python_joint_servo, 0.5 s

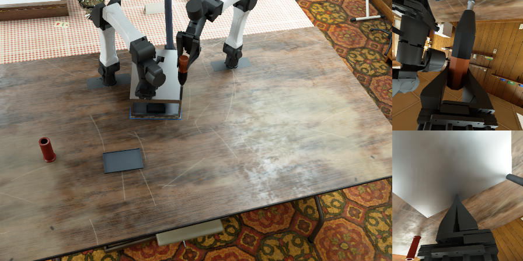R joints 23 2 100 71 86 52, 303 -149 893, 8 11 -99, 48 86 13, 0. L joints 58 -4 92 24 111 8, 347 -49 1066, 77 -54 -35, 58 82 1, 34. Camera 1401 -410 2071, -58 25 -78, 29 95 9
right.servo_j([0.394, 0.030, 1.754, 1.240, 1.504, 0.910])
right.gripper.move(0.000)
left.servo_j([1.005, -0.064, 1.608, 0.410, 1.935, 0.137])
left.gripper.move(0.034)

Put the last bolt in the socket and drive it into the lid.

left.gripper.move(0.024)
